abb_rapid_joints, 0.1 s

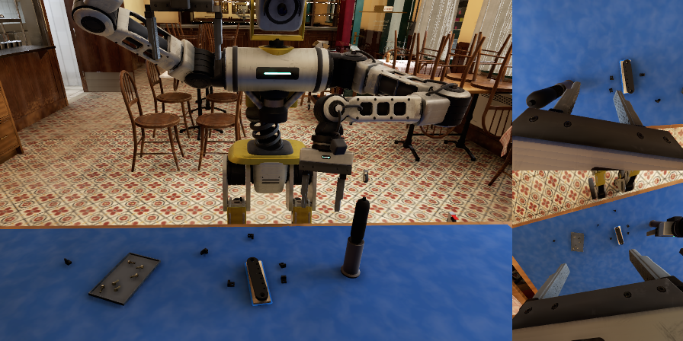R joints 133 46 -89 99 -53 115 -119, 347 -207 516, 0 0 -100, 0 100 0, 110. L joints 81 35 -88 119 64 -85 -109, 420 76 209, 32 -8 -94, -23 -97 0, 62. Torso joints 447. Base. Camera 1024 -98 588, -90 4 -44, 4 100 2
T_ROB_R: MoveAbsJ [132.9,46.4,-88.8,98.9,-53.1,115.3,-118.5], vmax, fine, tool0;
T_ROB_R: g_MoveTo 110.0;
T_ROB_L: MoveAbsJ [81.1,34.9,-87.5,118.9,64.1,-84.9,-109.1], vmax, fine, tool0;
T_ROB_L: g_MoveTo 62.0;
Set_torso [447.3];
Set_base [0.0,0.0,0.0];

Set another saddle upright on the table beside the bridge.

T_ROB_L: MoveAbsJ [84.3,41.2,-84.1,116.7,78.3,-88.6,-121.1], vmax, fine, tool0;
Set_base [-0.1,0.0,0.0];
